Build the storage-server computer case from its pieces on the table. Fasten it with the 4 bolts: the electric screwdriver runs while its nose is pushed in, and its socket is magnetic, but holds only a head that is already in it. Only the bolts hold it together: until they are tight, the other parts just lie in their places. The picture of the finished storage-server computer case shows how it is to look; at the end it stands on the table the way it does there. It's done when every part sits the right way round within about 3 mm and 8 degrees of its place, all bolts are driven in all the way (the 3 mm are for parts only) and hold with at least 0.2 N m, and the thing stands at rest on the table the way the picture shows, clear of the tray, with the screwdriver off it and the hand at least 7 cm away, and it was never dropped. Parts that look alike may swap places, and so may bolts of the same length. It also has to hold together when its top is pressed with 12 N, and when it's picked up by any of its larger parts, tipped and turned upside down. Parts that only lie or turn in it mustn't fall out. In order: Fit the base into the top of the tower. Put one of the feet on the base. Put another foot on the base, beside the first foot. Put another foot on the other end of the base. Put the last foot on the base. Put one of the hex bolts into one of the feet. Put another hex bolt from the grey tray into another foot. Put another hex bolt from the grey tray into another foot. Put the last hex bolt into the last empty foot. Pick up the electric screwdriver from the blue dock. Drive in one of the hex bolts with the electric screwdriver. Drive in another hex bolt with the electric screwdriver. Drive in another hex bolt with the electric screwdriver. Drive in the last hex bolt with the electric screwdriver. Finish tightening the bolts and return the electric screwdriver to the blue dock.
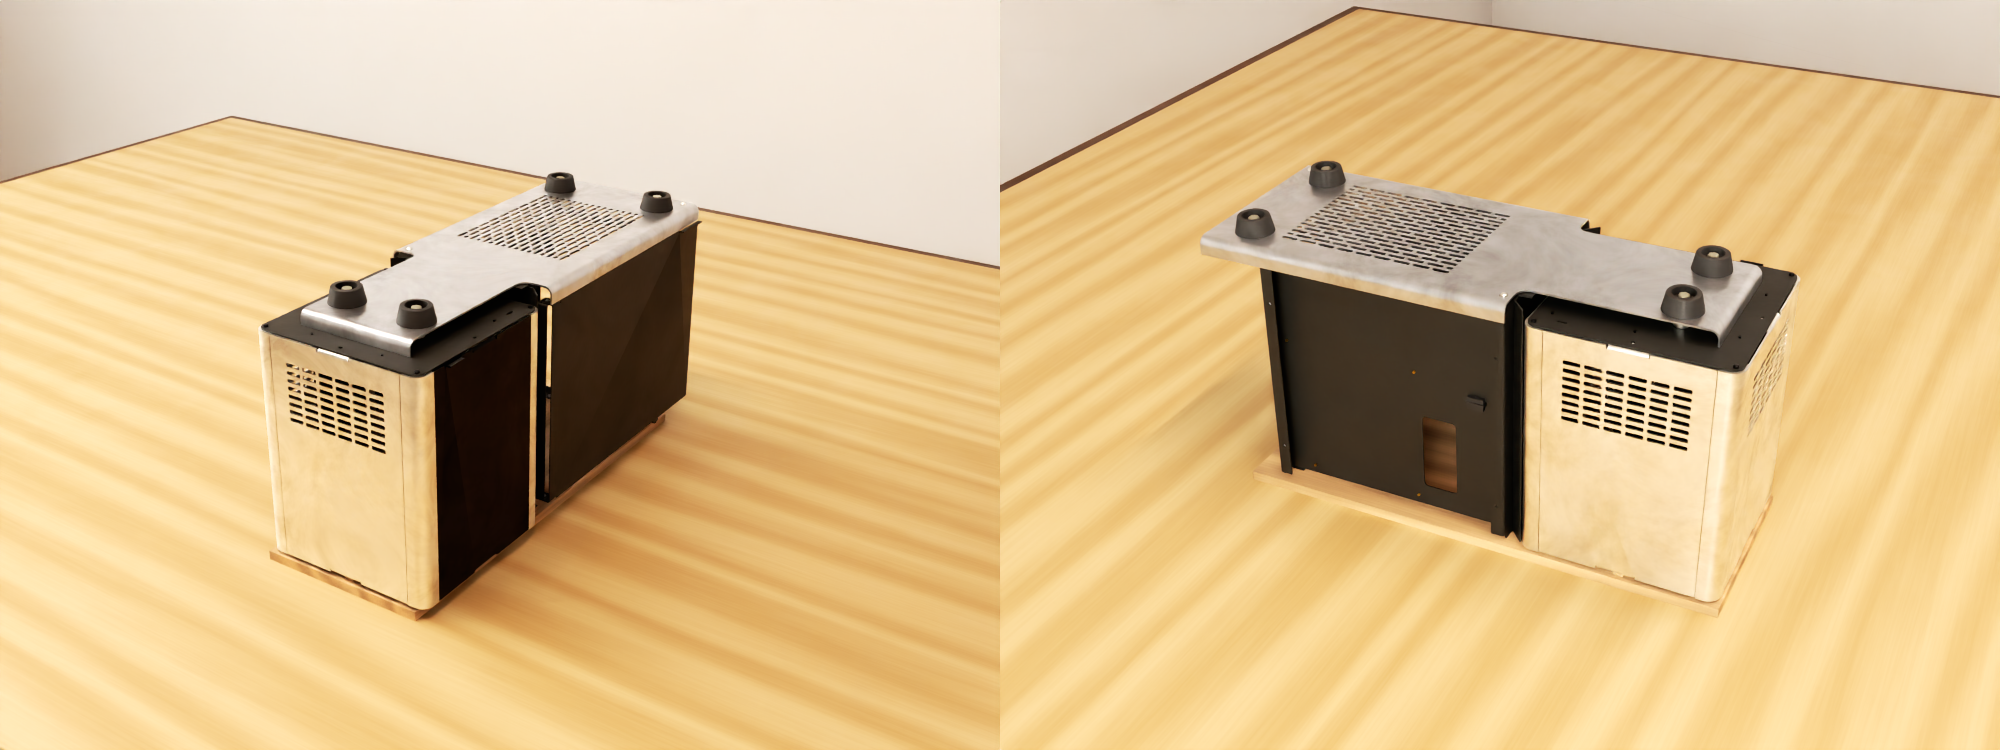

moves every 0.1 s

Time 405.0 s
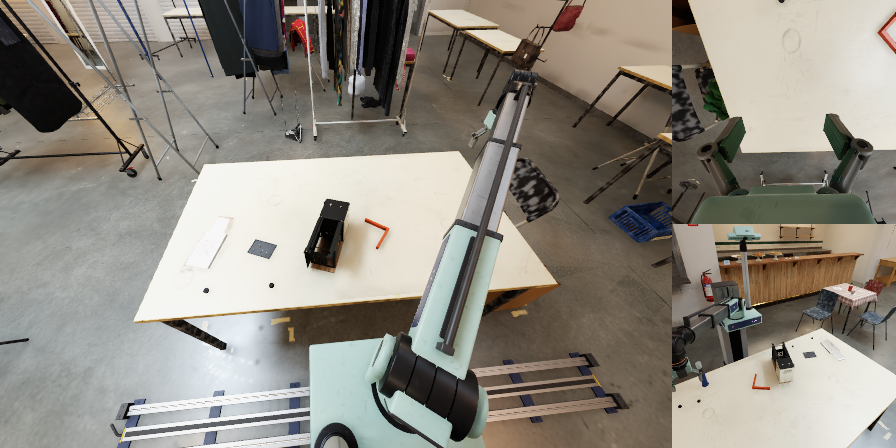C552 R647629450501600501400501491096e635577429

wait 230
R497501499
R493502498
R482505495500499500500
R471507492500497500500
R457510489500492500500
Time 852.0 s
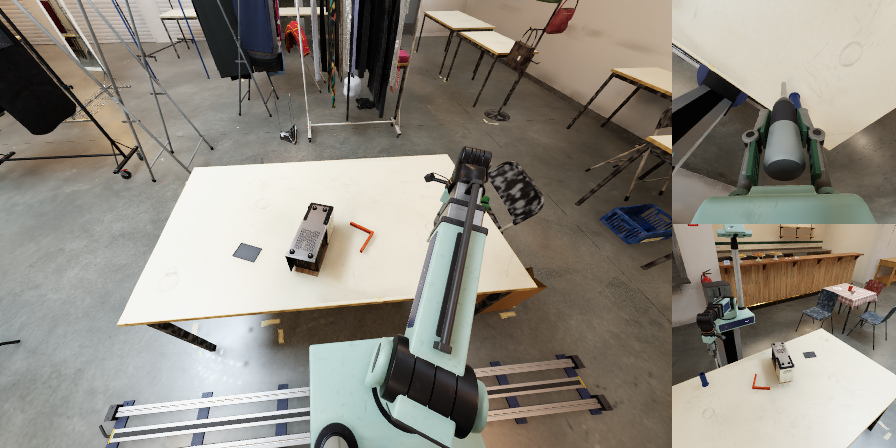C551 R595650382501600500567500574034e583598361

R436491523500492501500
R436491523500492501500
R436491524500492501500
R437491524500492501500
R437491525500492500500
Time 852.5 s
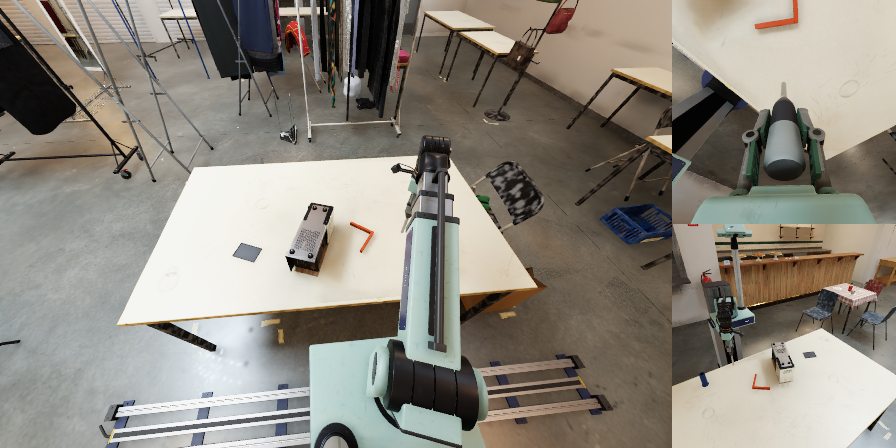C551 R570646391501600499558500581034e562595368

R437492526500492500500
R437492526500491501500
R437493526500492501500
R438492526500492501500
R438492526500492500500
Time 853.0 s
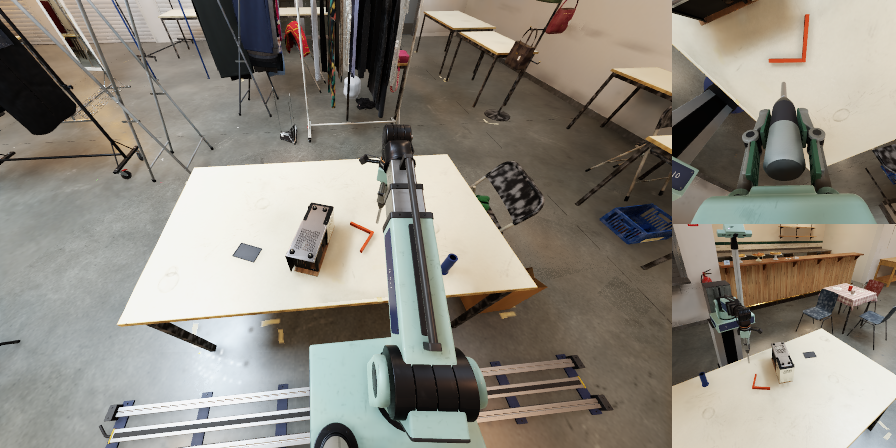C551 R542643402501600499548500588034e542592378

R438492526500492500500
R438491525500492501500
R437490525500492501500
R438490526501491501500
R438490526501492501500
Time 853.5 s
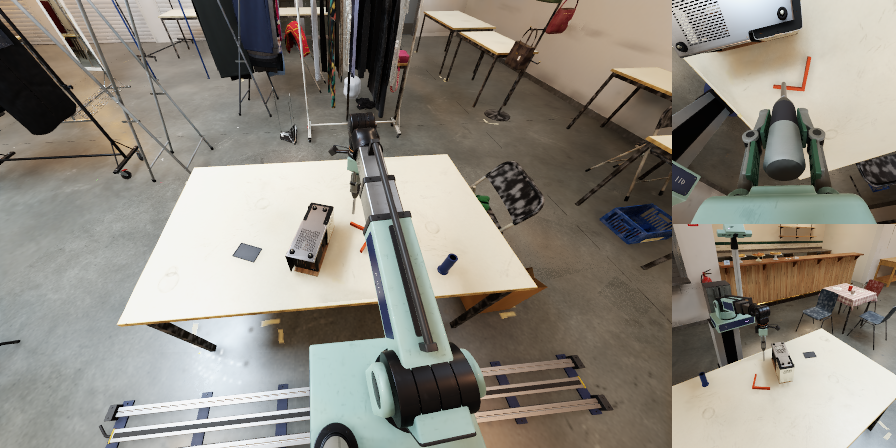C551 R517640412501600499537500593034e521589389

R438491526500492500500
R437492525500492500500
R436492524500492500500
R437494522500493501500
R442497521500495501500
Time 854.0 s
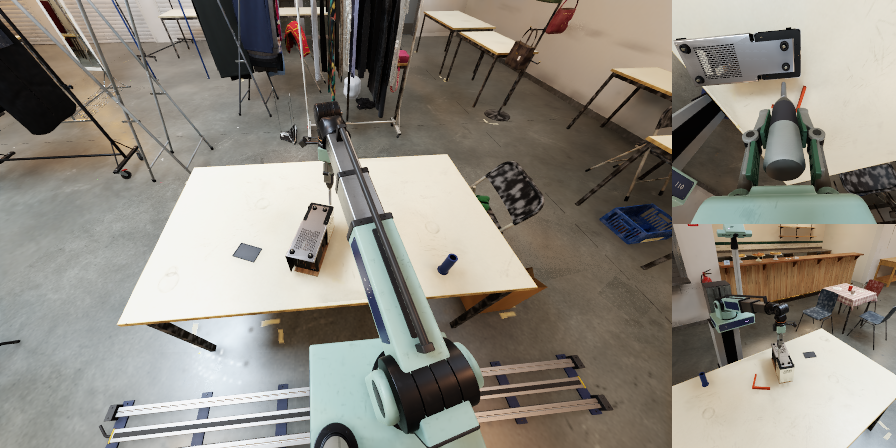C551 R493637421501600500527500596034e499586399

R451503518
R465510514500498500500
R478514509
R490511504
R496507502
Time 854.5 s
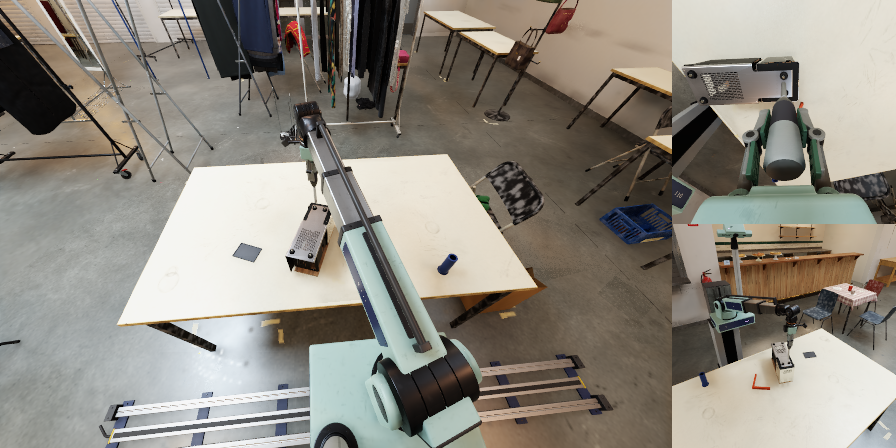C551 R479640427501600499524500597034e487589405

hold
hold
hold
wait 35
R499500499
R499502500
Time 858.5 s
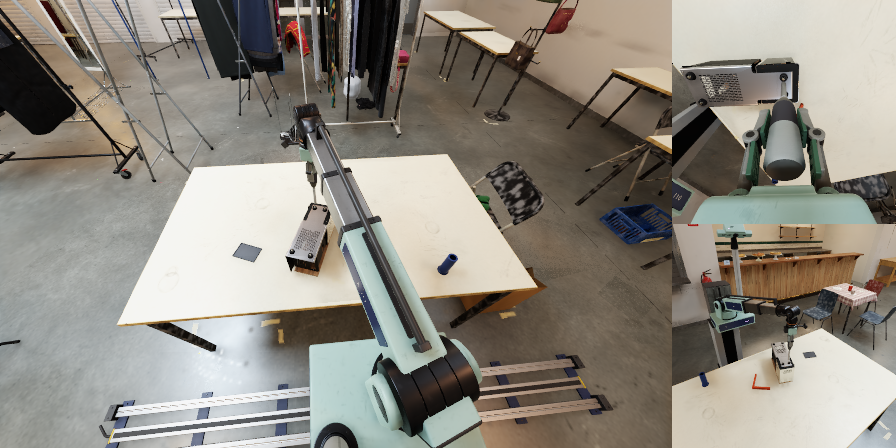C551 R478642427501600499524500597034e487590405

R497505500
R496510501
R495512500
R496511500
R497508499
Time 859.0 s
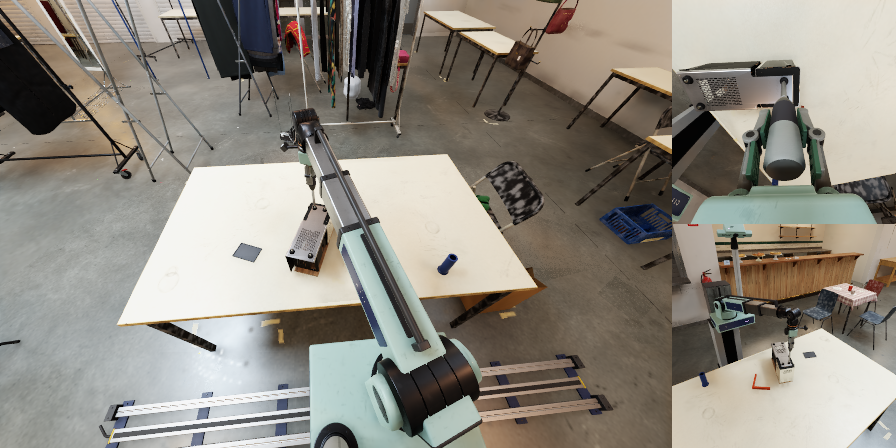C551 R477646427501600499524500597034e485593405

hold
hold
hold
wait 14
R501499500501500500500
R502499499
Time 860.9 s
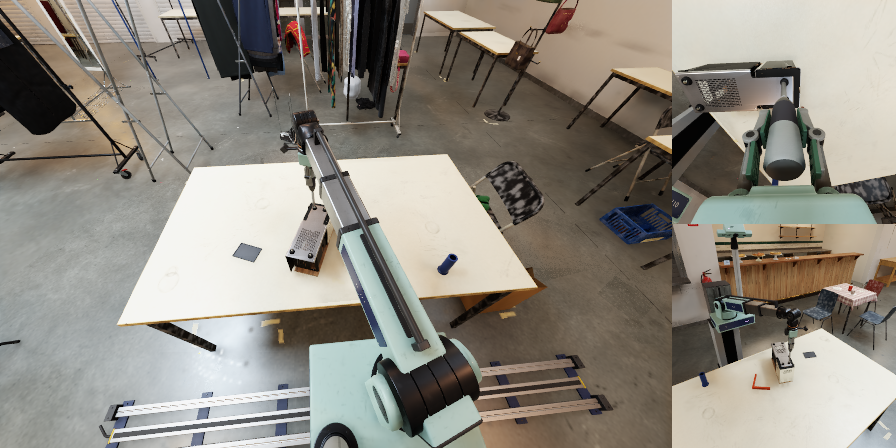C551 R477647427501600500524500597034e485594405

hold
hold
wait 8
R500500500
R500502500
R500503500
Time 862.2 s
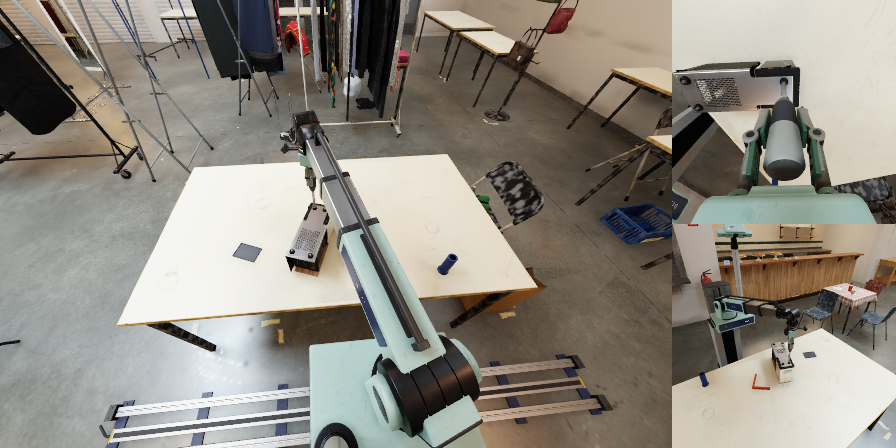C551 R477647427501600500524500597034e486594404

R500504500
hold
hold
hold
hold
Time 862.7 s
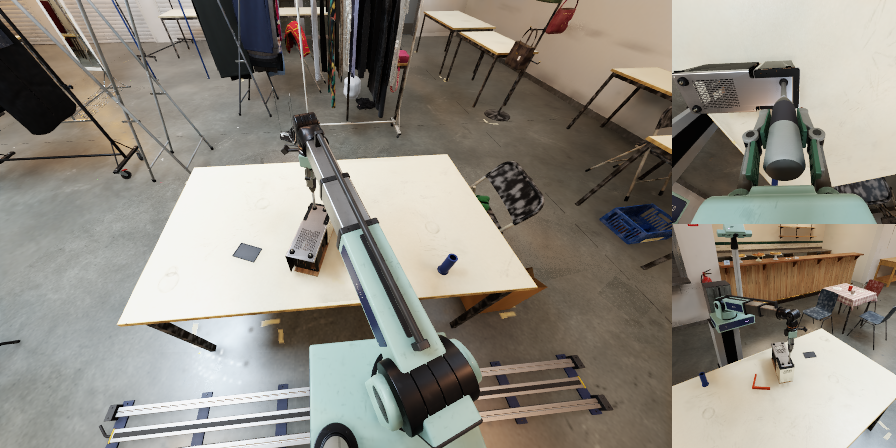C551 R477648427501600501524499597034e486595404

hold
hold
hold
hold
hold
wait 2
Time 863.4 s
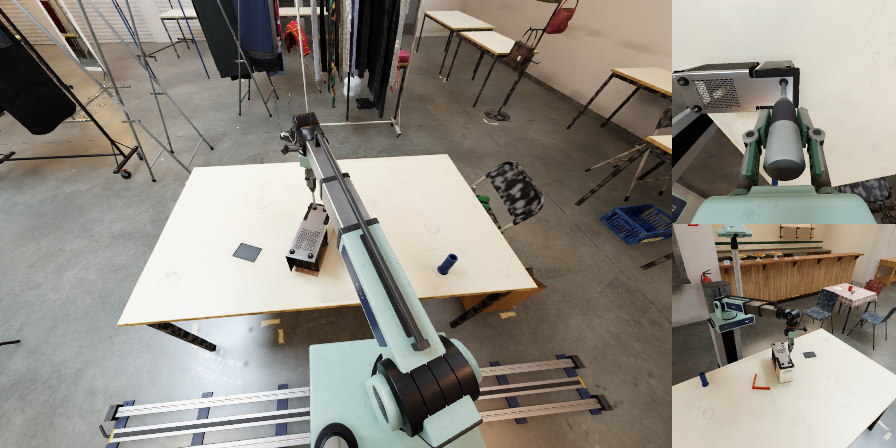C551 R477648427501600501524499597034e486595404

R500501500
R500503500
R500504501
R500505501
R500504501
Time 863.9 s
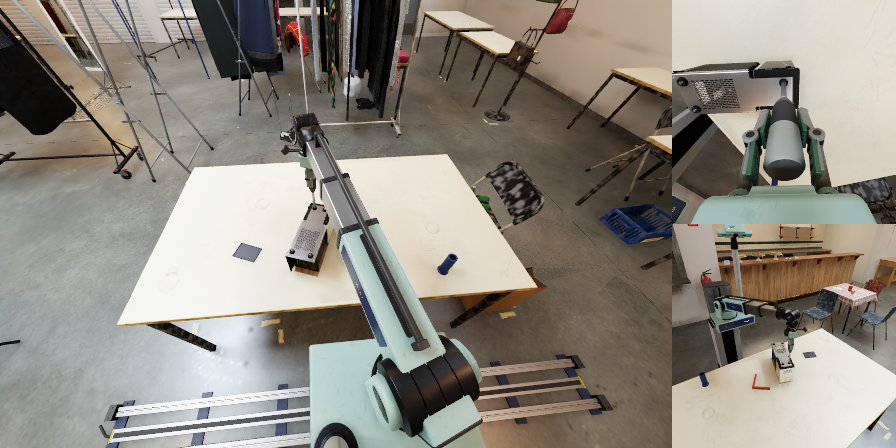C551 R477649427501600501524499597034e486596404

hold
R500502500500500500500
R500503500
hold
hold
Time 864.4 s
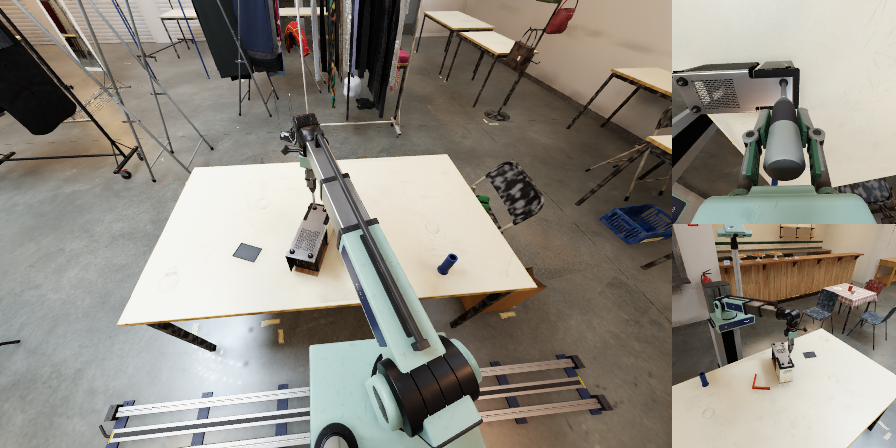C551 R477649427500600501524499597034e486596404

hold
hold
R500504501
hold
R500503501
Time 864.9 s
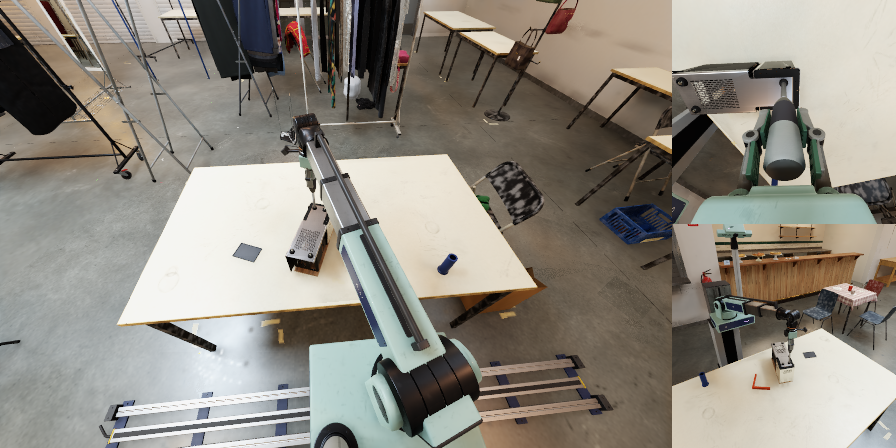C551 R477649427500600501524499597034e486596404

hold
R500503500
hold
hold
R500504500
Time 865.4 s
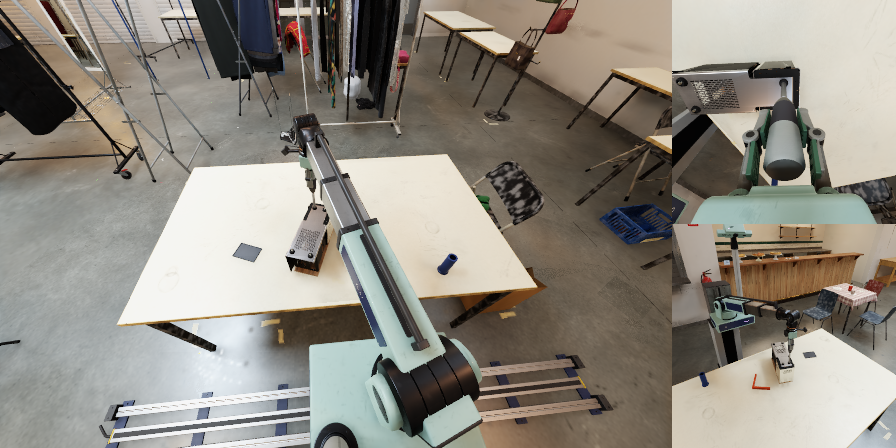C551 R477649427500600501524499597034e486596404

hold
hold
hold
hold
hold
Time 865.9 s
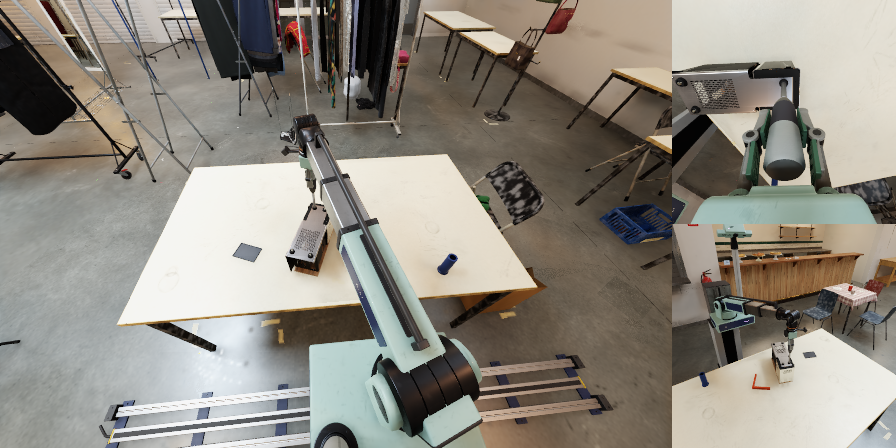C551 R477649427500600501524499597034e486596404

hold
hold
R500504501
hold
hold
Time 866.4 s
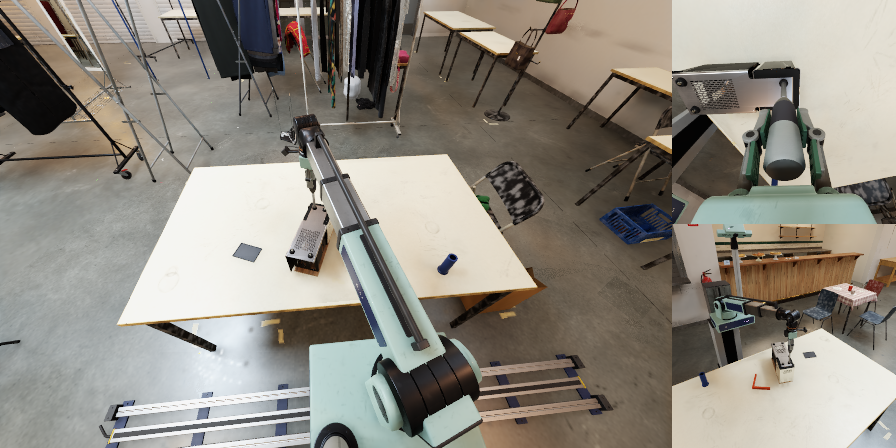C551 R477650427500600501524499597034e486597404

R500503500
hold
R500503500
hold
hold
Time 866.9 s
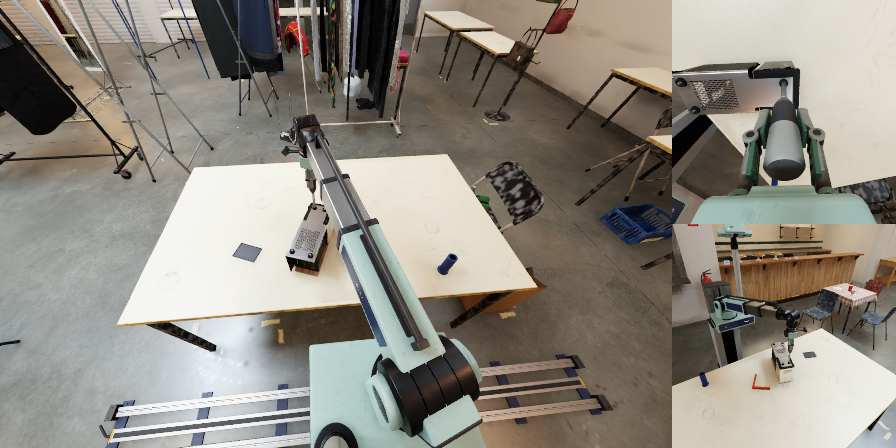C551 R477650427500600501524499597034e486597404

R500504501
hold
hold
hold
R500503500
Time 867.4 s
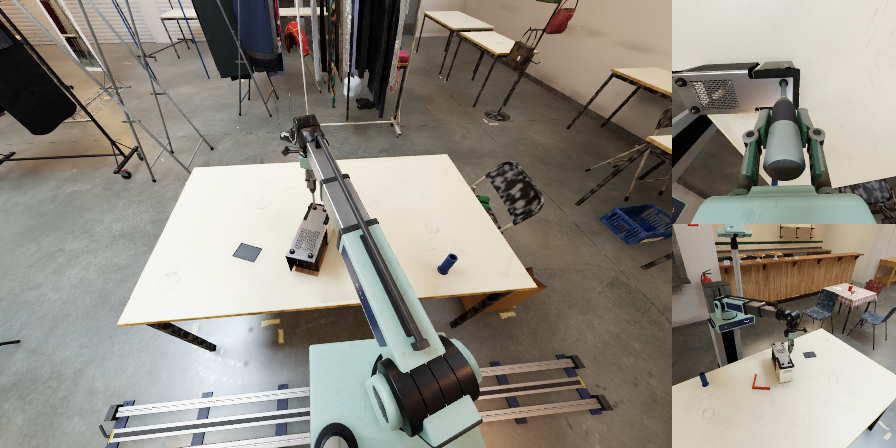C551 R477650427500600500524499597034e486597405

hold
hold
R500504500
hold
hold
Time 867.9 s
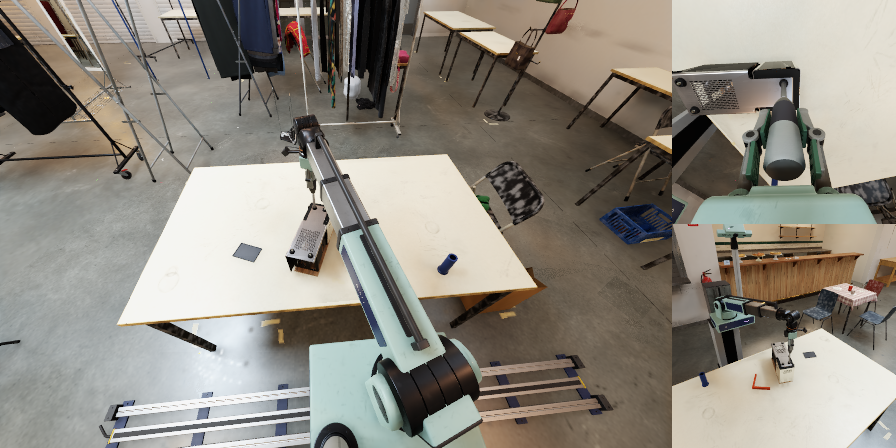C551 R477650427500600501524499597034e486597404

hold
hold
hold
hold
hold
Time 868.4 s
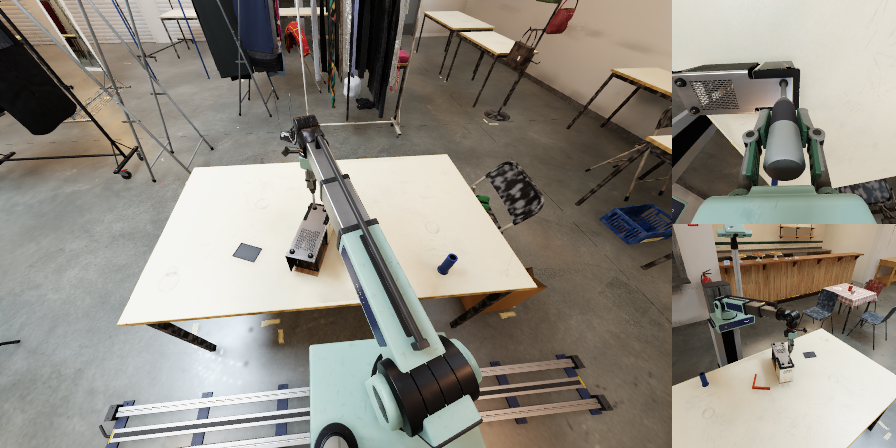C551 R477650427500600501524499597034e486597404

R500504501
hold
hold
hold
hold
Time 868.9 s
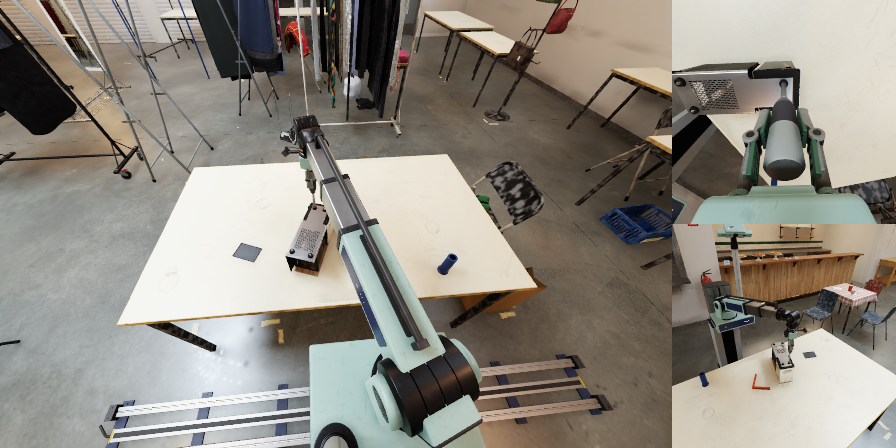C551 R477650427500600501524499597034e486597404

hold
hold
hold
hold
hold
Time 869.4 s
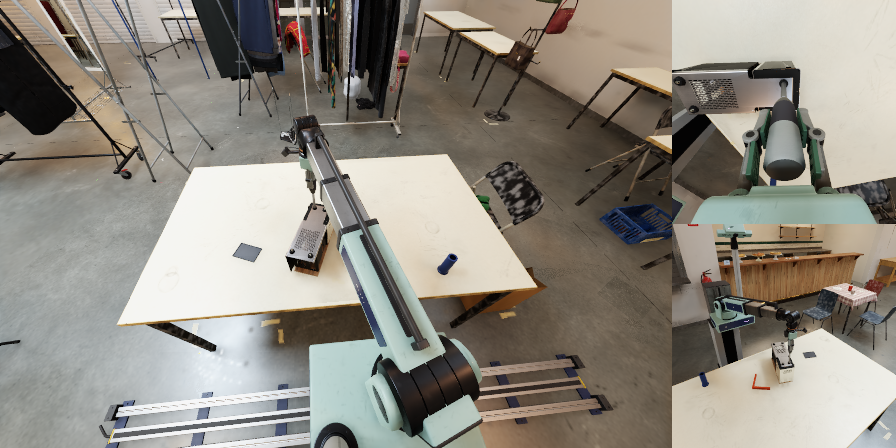C551 R477650427500600501523499597034e486597404

hold
hold
hold
hold
hold
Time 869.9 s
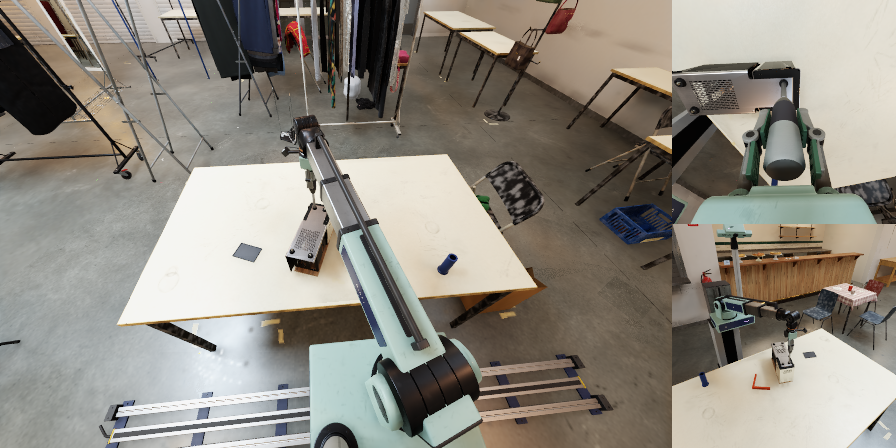C551 R477650427500600500524499597034e486597405

hold
hold
hold
hold
hold
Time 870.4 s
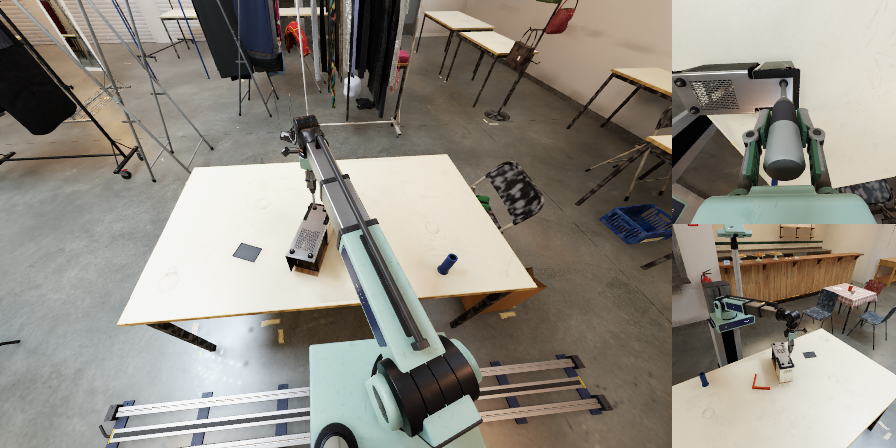C551 R477650427500600500524499597034e486597405

hold
hold
hold
hold
hold
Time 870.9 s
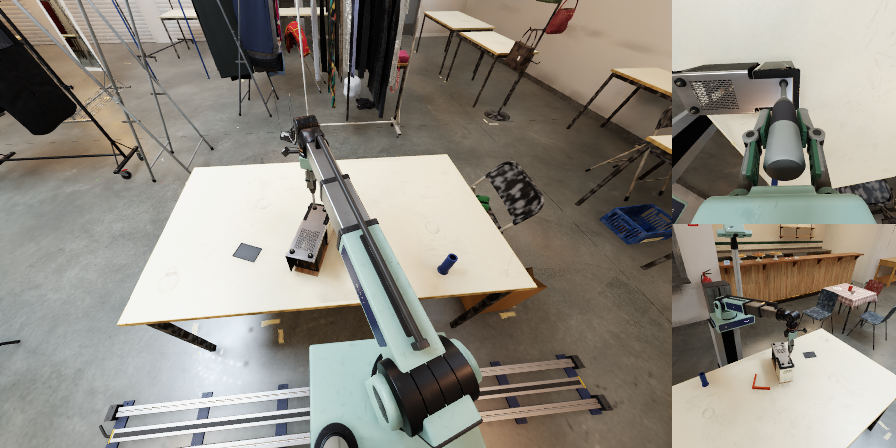C551 R477650427500600500524499597034e486597405

hold
hold
R500503500
R500502500
R500499500
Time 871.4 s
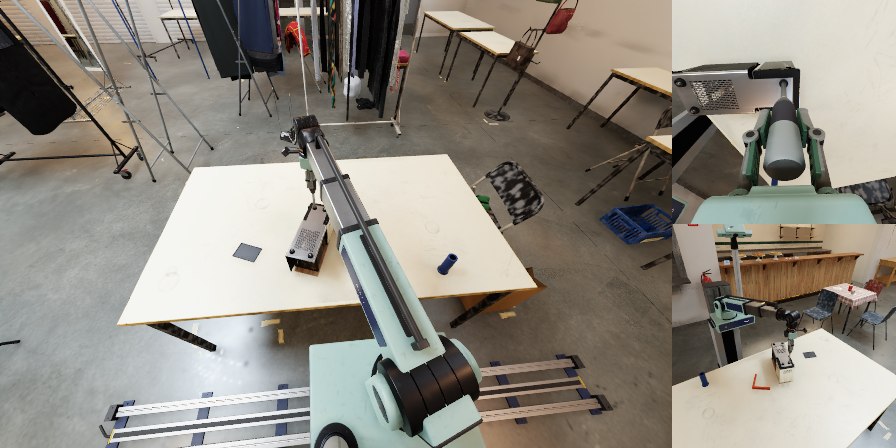C551 R477650427500600501524499597034e486597404

R500496500
R500492500
R500490501
R500487501
R501485500
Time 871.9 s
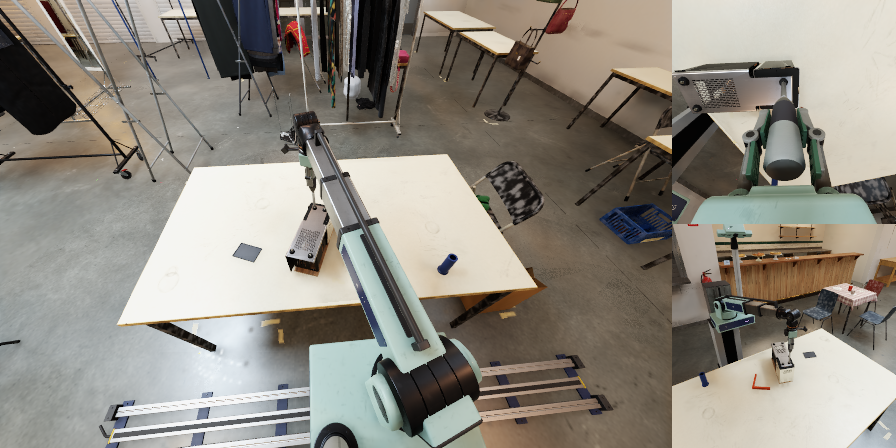C551 R477647427501600501524499597034e486595404

R506483499
R512478498
R522480495
R530487492
R531496492
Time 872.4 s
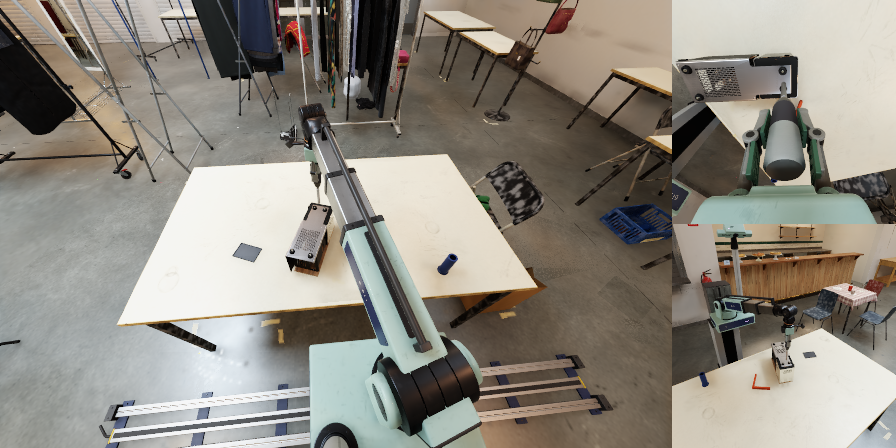C551 R482641426500600501524499597034e491589403

R528501493
R519501495
R512501497
hold
hold
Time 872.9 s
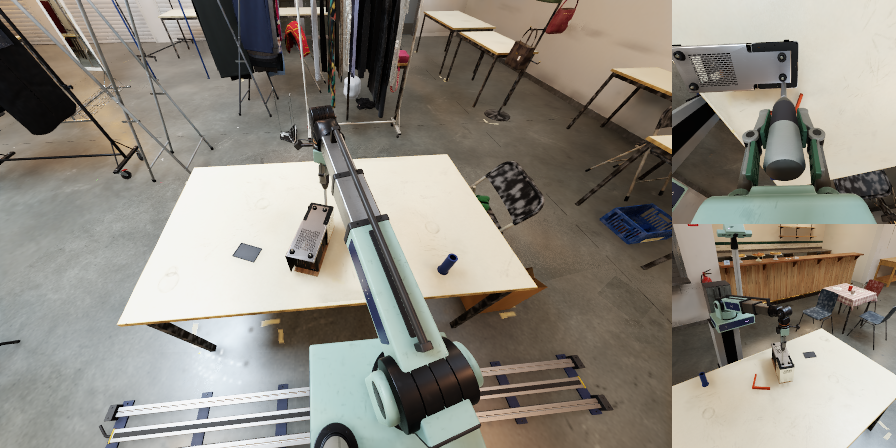C551 R490641424501600501524499597034e497590401

hold
R500499499
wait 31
R499501500
R497504500
R495510500
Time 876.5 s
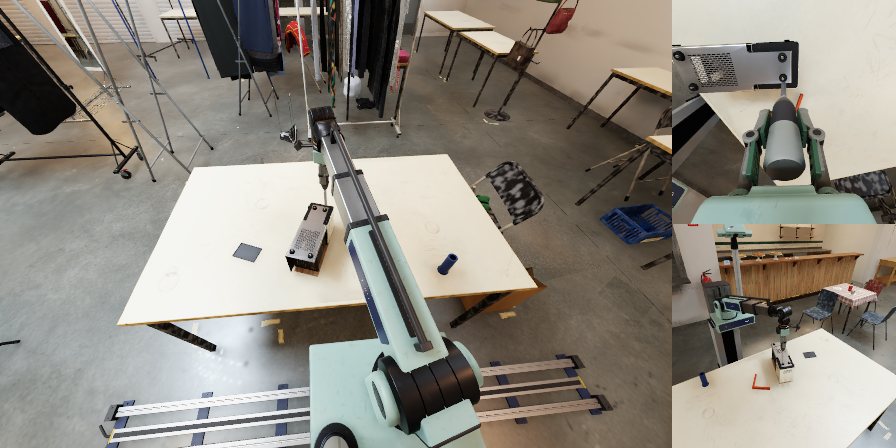C551 R490642424501600501524499597034e497590401

R493514500
R494514500
R495510500
R497505500
R499502500500500501500
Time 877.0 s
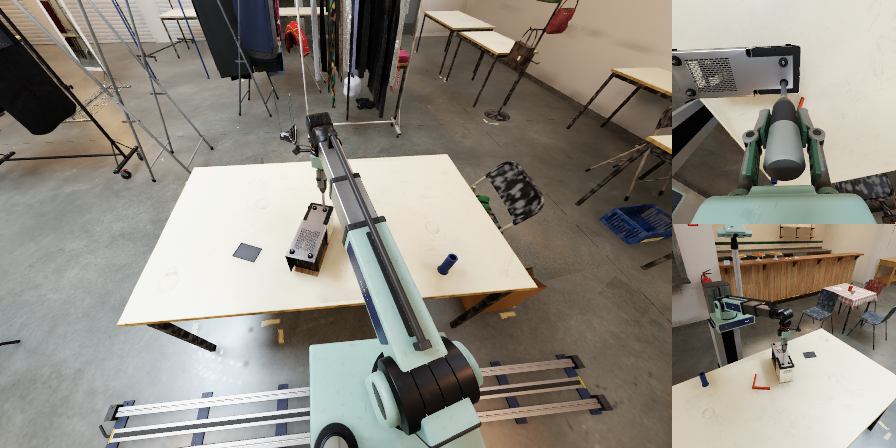C551 R488647424501600500524499597034e495594401

hold
hold
hold
hold
hold
R500499500
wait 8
R500499500500500499500
R501499499
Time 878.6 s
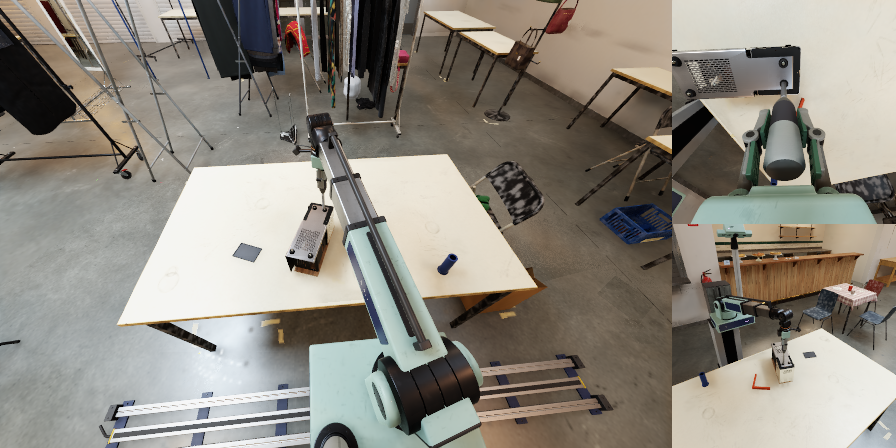C551 R488647424500600500524500597034e496595401

R501499499500500498500
hold
hold
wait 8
R500500500
R500501500
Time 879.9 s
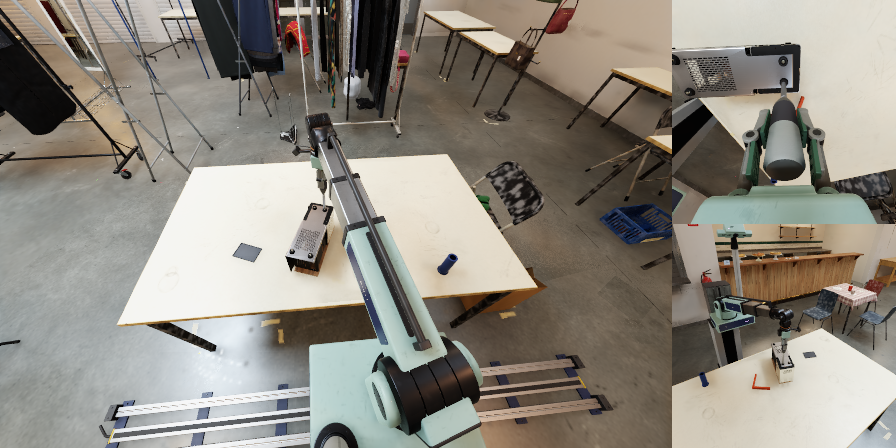C551 R488647424502600500524499597034e495595401

R500502500
R500502500
hold
hold
hold
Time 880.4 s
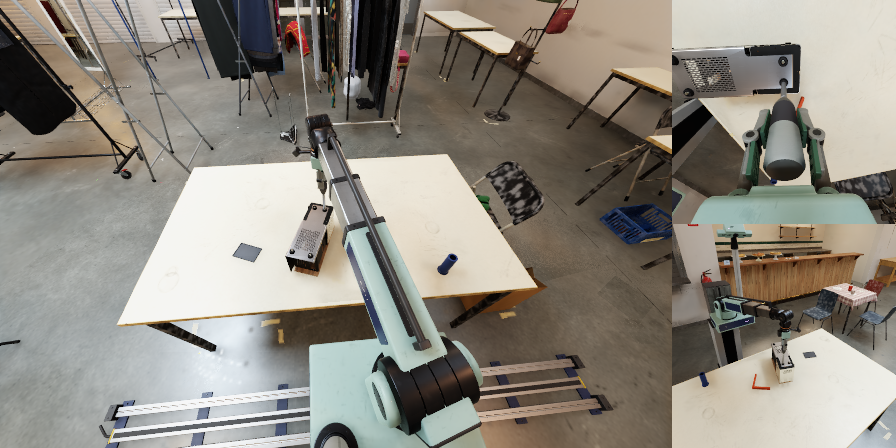C551 R488648424502600500524499597034e495595401

hold
hold
hold
hold
hold
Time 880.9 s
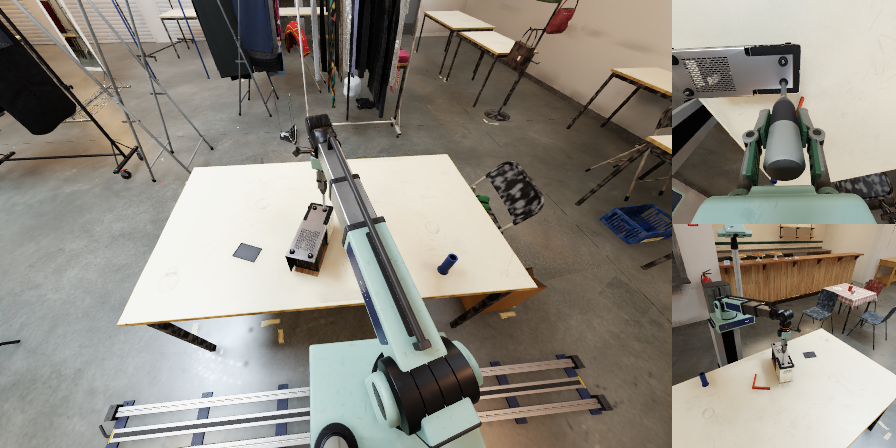C551 R488648424502600500524499597034e495595401

hold
hold
R500501500
R500502500
R500503500
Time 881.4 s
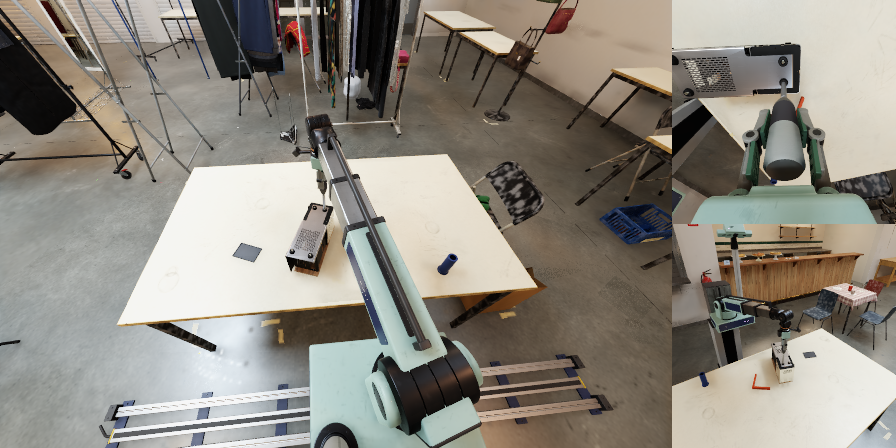C551 R488648424502600501524499597034e495595401

R500504500
hold
hold
hold
R500503500
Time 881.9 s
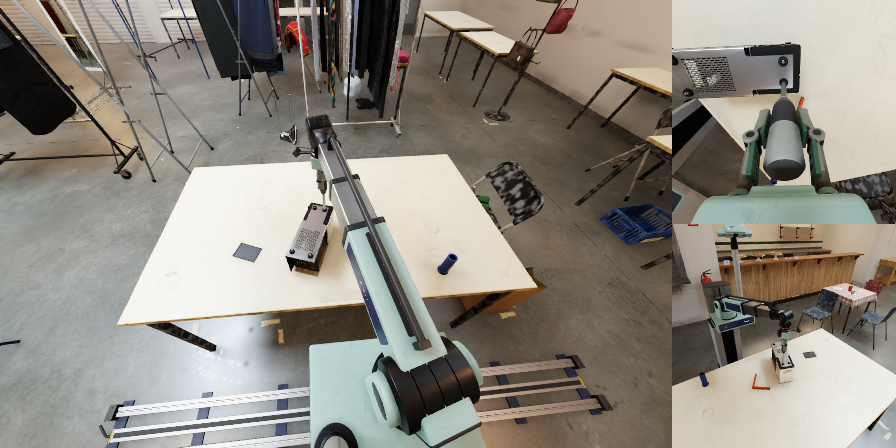C551 R488648424502600501524499597034e495596401

hold
hold
hold
R500504500
hold
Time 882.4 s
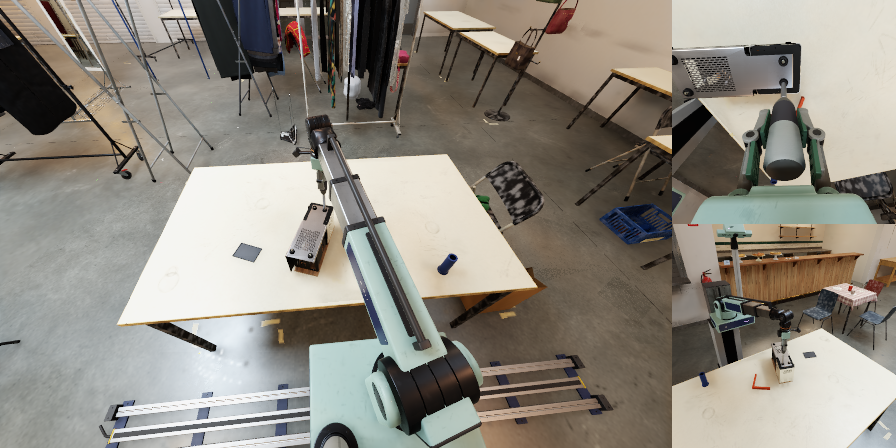C551 R488649424502600500524499597034e495596401

hold
hold
hold
hold
hold
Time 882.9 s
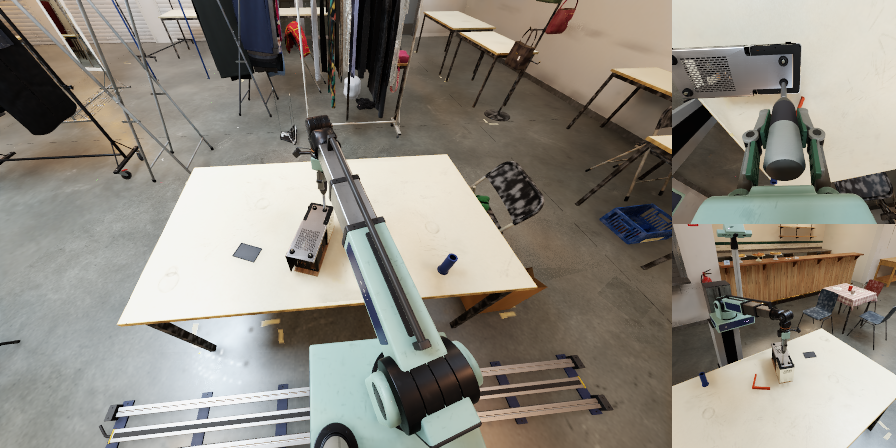C551 R488649424502600501524499597034e495596401

hold
hold
hold
R500504501
hold
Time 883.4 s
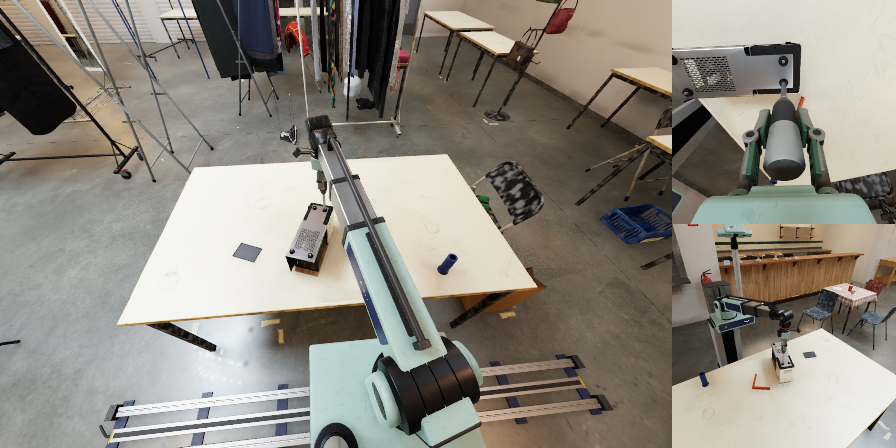C551 R488649424502600500524499597034e495596401

hold
hold
hold
R499503500
hold
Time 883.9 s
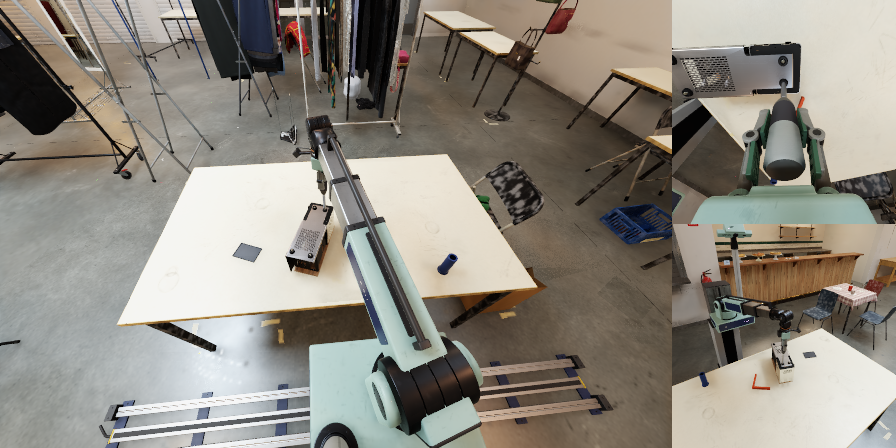C551 R488649424502600500524499597034e495596401

hold
R499504500
hold
hold
hold
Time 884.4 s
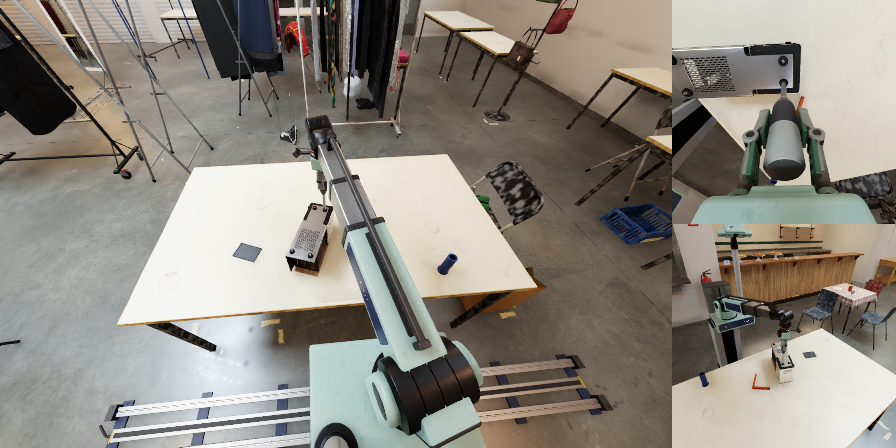C551 R488649424502600501524499597034e495596401

hold
hold
hold
hold
hold
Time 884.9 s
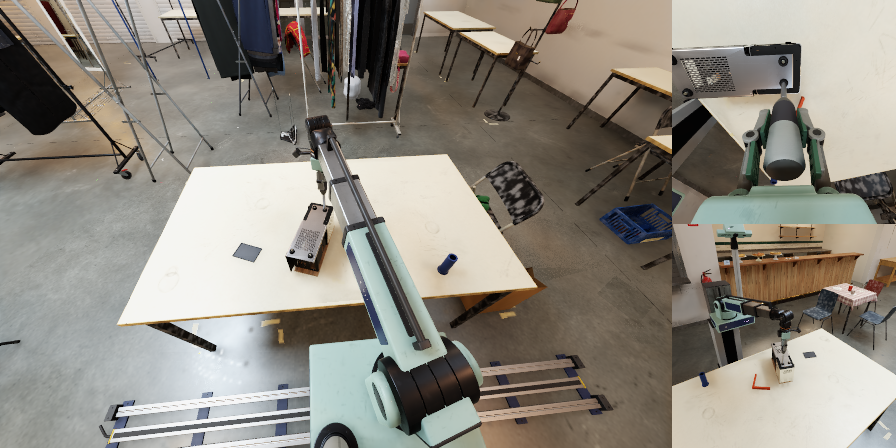C551 R488649424502600500524499597034e495596401

hold
hold
R500504501
hold
hold
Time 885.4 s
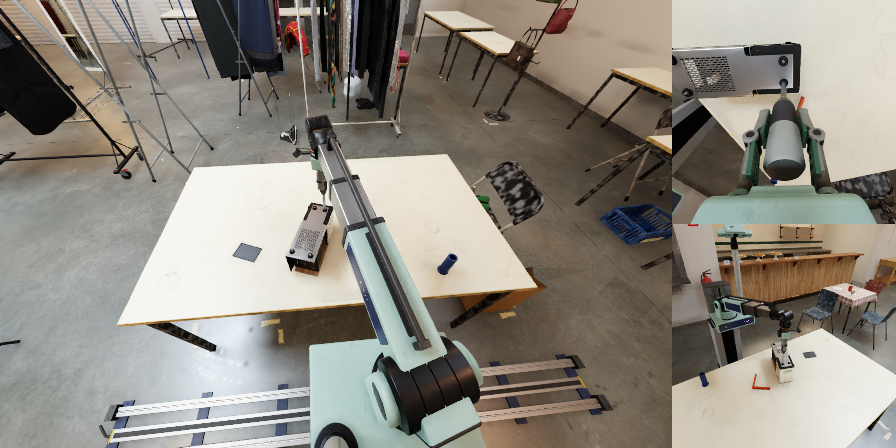C551 R488649424502600500524499597034e495596401

hold
hold
hold
hold
hold
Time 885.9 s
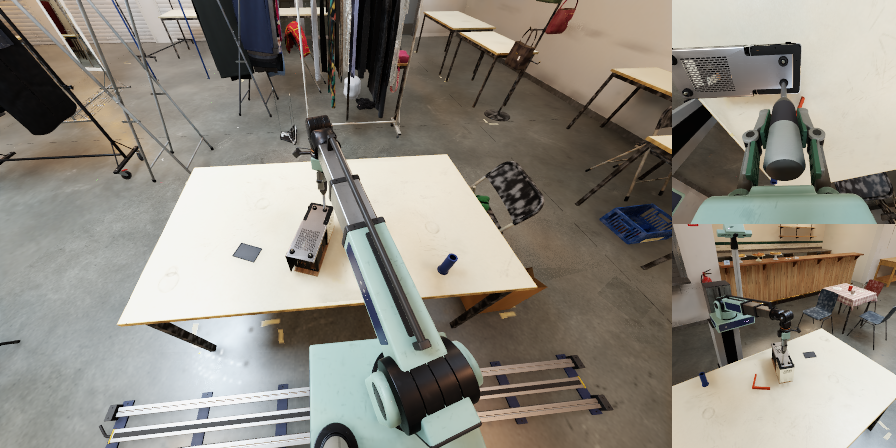C551 R488649424502600500524499597034e495596401

hold
hold
hold
hold
hold
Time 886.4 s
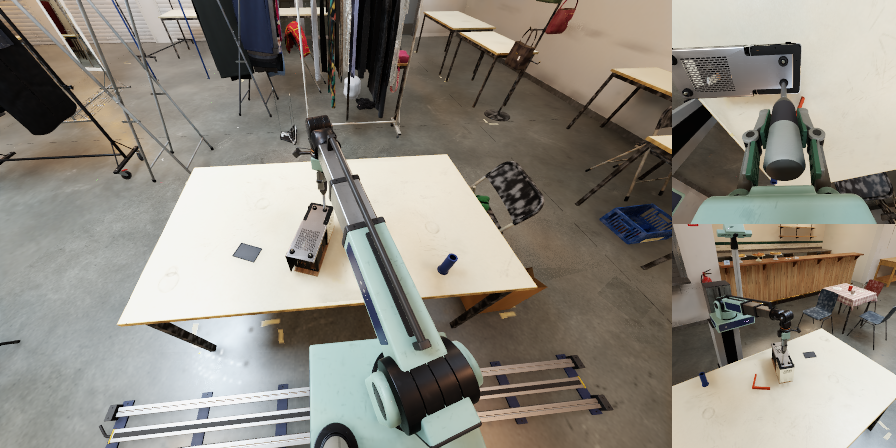C551 R488649424502600500524499597034e495596401

hold
R500503500
hold
R500504500
hold
